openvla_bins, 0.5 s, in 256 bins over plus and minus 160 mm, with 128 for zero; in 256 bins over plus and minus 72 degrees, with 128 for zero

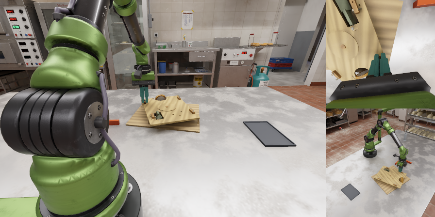R -83 -42 688, 1 91 42, -99 5 -9, 6. Camera 314, -1 -90 -43

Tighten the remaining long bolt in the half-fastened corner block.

124 127 129 129 194 159 19
